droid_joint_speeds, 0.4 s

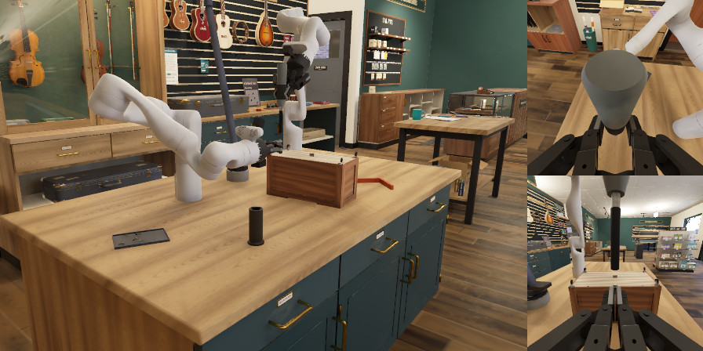R joints -67 76 -60 105 -24 68 126, 413 -255 237, -9 100 1, 100 9 0, 2. L joints 65 21 29 85 -59 50 -109, 410 -220 406, 10 -76 -65, -99 -13 1, 30. Camera 1226 -1304 464, -62 75 -24, 77 64 1

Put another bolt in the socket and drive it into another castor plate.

[0.01, -0.16, -0.01, 0.02, 0.02, -0.04, -0.07, 1.00, 0.00, 0.00, 0.00, 0.00, 0.00, 0.00, 0.00, 1.00]
